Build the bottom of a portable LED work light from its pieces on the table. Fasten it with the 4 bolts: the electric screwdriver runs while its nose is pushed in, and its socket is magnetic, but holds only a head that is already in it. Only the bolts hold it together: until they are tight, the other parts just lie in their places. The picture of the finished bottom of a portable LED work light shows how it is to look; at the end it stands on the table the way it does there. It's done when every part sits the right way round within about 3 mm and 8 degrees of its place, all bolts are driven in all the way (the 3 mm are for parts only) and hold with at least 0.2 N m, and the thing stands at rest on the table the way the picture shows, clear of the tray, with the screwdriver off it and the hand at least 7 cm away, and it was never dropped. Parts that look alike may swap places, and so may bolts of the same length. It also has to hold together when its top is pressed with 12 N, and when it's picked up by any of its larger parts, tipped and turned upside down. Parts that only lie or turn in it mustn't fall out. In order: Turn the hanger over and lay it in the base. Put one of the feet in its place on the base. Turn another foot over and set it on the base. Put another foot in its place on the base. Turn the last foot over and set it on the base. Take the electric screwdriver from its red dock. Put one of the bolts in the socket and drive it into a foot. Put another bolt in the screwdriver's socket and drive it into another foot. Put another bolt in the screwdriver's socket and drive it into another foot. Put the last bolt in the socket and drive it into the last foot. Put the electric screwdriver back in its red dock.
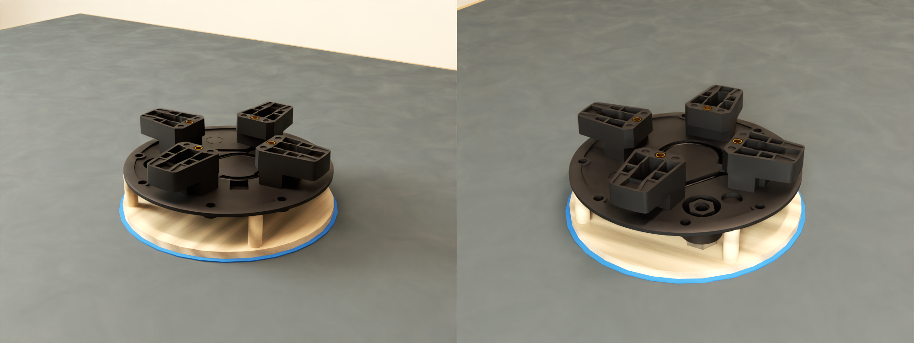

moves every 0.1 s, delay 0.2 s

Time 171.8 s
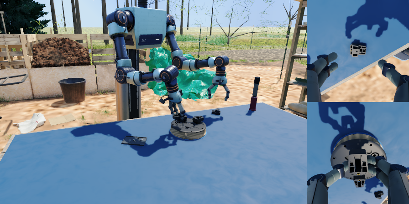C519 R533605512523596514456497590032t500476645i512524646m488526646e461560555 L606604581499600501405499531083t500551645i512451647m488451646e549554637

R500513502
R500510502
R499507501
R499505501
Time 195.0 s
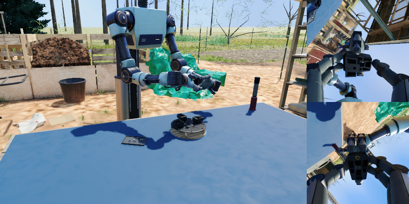C519 R563569556562525575451438561032t500476645i512526646m488523646e467561563 L565571554437474427560424475059t500538645i512462647m488462646e548559649

hold
L504501506
L510503513500500499500t500497500i500503500m500503500
R498498499 L514506517498498493500t500496500
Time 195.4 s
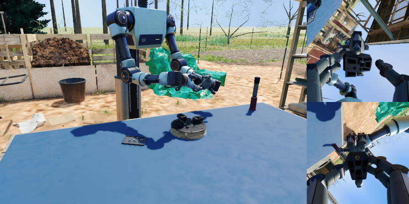C519 R563569556562525575451438561032t500476645i512526646m488523646e467561563 L565571554437474427560424475071t500545645i512456647m488456647e548559649

R496498497 L516508516495497485500t500489500i500508500m500508500
R494498493499500501500 L515509511493496478500t500483498i500513499m500513499
R494499490499501503500 L514508506492495473500t500501500i500501500m500501500
R495501489499502507500 L513508505490495471500
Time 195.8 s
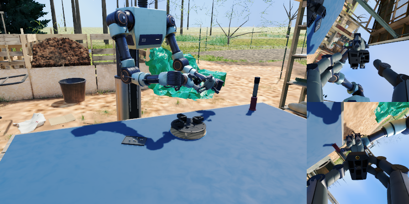C519 R562569555562525575451438561032t500476645i512526646m488523646e466561562 L572575561435480426548415481060t500538645i512461647m488461647e552558653

R496505489499503510500 L514508505490496470500t500509501
R497507488499505513500 L515508505490497470500
R498508488499506514500 L515507506490498470500
R498508488499506514500 L515507507491499470500i500499500
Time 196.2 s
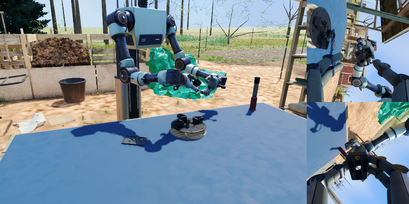C519 R561571550561533572460434564032t500476645i512526646m488523646e465560559 L579579562435498424508400496062t500540645i512461647m488461647e556557655

R497508488498506514500 L516507507491500470500
R497509487498506515500 L518506507491501470500
R498509487498506515500 L518506507491502470500
R499508487498507514500 L518506508492503470500
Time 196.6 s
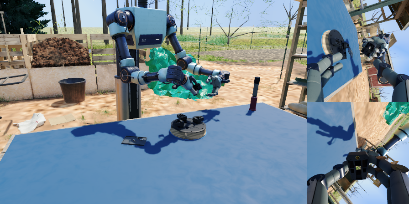C519 R561575544558547566481429568032t500476645i512526646m488523646e466559557 L587583565438516423464407510063t500541645i512460647m488461646e560556658

R499508487498507514500 L519505508492504470500
R498508487498508514500 L520504509492505469500
R498508486497508513500 L520503509493506470500
R497508486497508513500 L522503510493507470500
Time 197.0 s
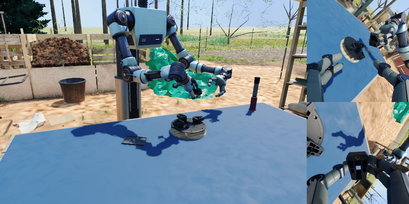C519 R561580538553561559504429570032t500476645i512526646m488523646e469558554 L596586568445532423429434523063t500541645i512460647m488461646e563555661

R497508487497508513500 L522502510494508470500
R497508486497509513500 L523501510495508470500
R497508486496509513500 L522500511495509471500
R498508486496509513500 L523500512496510470500
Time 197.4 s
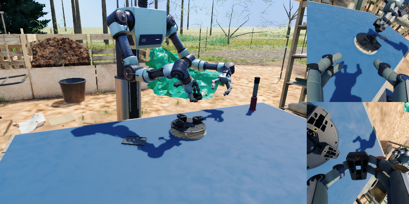C519 R560584532547573550526435571032t500476645i512526646m488523646e472556553 L606588572454548425411474537063t500541645i512460647m488461647e566553663

R499508488496509512500 L523499511497511471500
R498509488496509512500 L524497511497512471500
R498509488495509511500 L524496512498512471500
R498510487495510511500 L525495513499513471500
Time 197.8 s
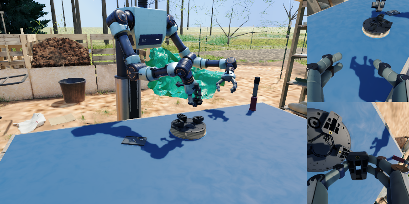C519 R560589526539582541545444570032t500476645i512526646m488523646e477554552 L615589577465560428414510550063t500541645i512460647m488461646e570552666

R498509487495510511500 L524495513499513472500
R497510487494510511500 L525494514500514472500
R497510486494510511500 L525494513502514472500
R498509486493510510500 L525492513502514472500
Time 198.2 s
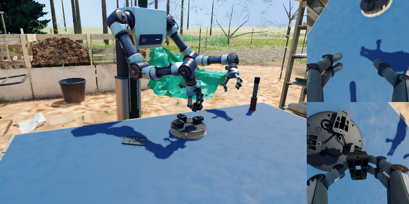C519 R559595519528592529565460564032t500476645i512526646m488523646e481552552 L628587583481571432441547566063t500541645i512460647m488461646e573550668

R498509486493510510500 L524490513503515472500
R498509486493510510500 L524489514504516472500
R498509487493510509500 L524488515505516474500
R498508488493510508500 L523487516506516474500
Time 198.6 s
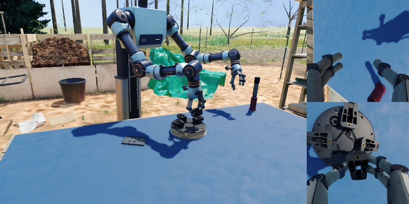C519 R559600512516597517579477557032t500476645i512526646m488523646e486549552 L640585589498579438481560577063t500541645i512460647m488461646e575548671

R498507490493509507500 L522487516507516474500
R498508491494507505500 L522485516509516474500
R498510493495505504500 L522483516510516475500
R498511495497503503500 L522482516510517475500
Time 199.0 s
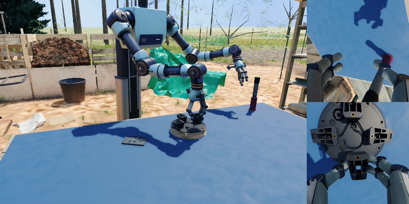C519 R558604507507600506587490548032t500476645i512526646m488523646e490547552 L649581595512582444518554582063t500541645i512460647m488461646e578545674

R499511497498502501500 L522482517511517476500
R499511499 L521481516511516477500
R498511500 L518481514511514480500
R497509500500500500500 L515484511510511484500
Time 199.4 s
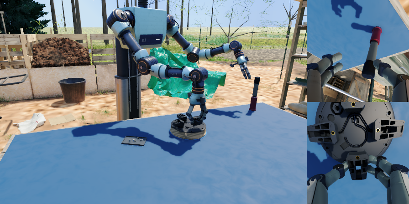C519 R558610504503600501590497543032t500476645i512526646m488523646e492545552 L662573604531582452558524578063t500541645i512460647m488461647e580543677

R498506500 L510488507507507489500
R499503500 L504494503503504494500
L500497501501502497500
R498499501
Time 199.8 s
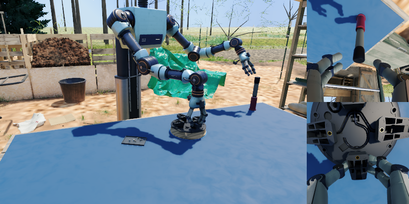C519 R558614504503600501590497543032t500476645i512526646m488523646e492545551 L669568609541580457571500570063t500541645i512460647m488461647e582541679

hold
hold
hold
hold
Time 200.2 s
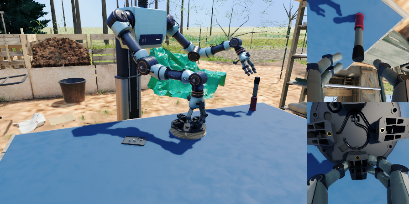C519 R558614504503600501590497543032t500476645i512526646m488523646e492545551 L669568609542580457572499569063t500541645i512460647m488461646e582541679

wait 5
R499501500
R498503500500501499500
R498503500
R498503500
hold
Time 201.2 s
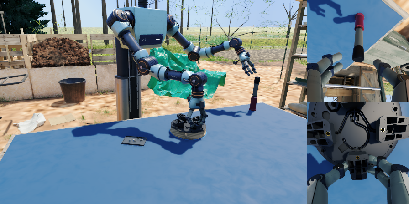C519 R558615504504600501591496542032t500476645i512526646m488523646e491545551 L669568609542580457572499569063t500541645i512460647m488461647e582541679

hold
hold
hold
hold
L499498500
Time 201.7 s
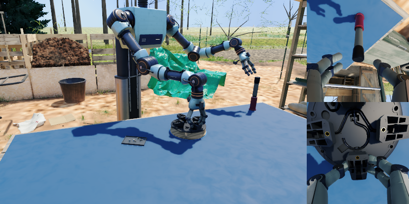C519 R558615504504600501591496542032t500476645i512526646m488523646e491545551 L669568609542580457572499569063t500541645i512460647m488461646e582541679

hold
Rt500523492
hold
hold
hold
R498501500t500523491
R498501499500499500500m500483494
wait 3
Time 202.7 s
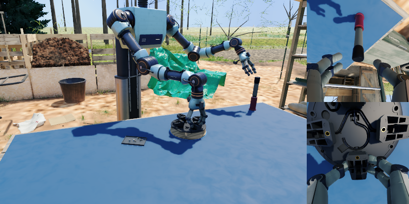C519 R558615504504600501590496542032t500476645i512526646m488523646e491545551 L669568609542580457572499569063t500541645i512460647m488461646e582541679

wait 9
R497501499
hold
R496501500500501500500
R497500500
hold
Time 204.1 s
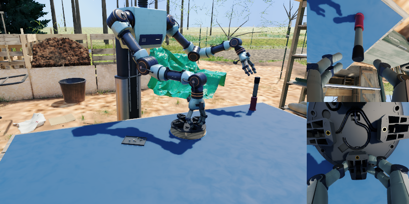C519 R558615504504600501590496543032t500476645i512526646m488523646e491545551 L669568609542580457572499569063t500541645i512460647m488461646e582541679

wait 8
Rt500512497i500489497m500491498
Rt500499500i500499500m500499500
Rt500498500i500501500m500501500
Rt500497500i500502500m500502500
Rt500497500i500503500m500503500
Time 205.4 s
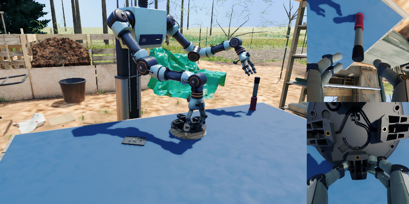C519 R558615504504600501591496542034t500475645i512527647m488524646e491545551 L669568609542580457572499569063t500541645i512460647m488461646e582541679

Rt500493500i500506500m500507500
Ri500506500m500507500
Ri500504500
Ri500501500
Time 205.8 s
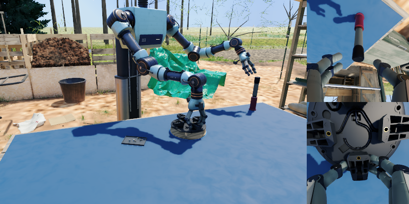C519 R557616504504600501591496542041t500471645i512531647m488528646e491546551 L669568609542580457572499569063t500541645i512460647m488461646e582541679

Ri500499500m500501500
hold
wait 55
R498496500 L499499500500501500500
R498489500 L500500500500502500500
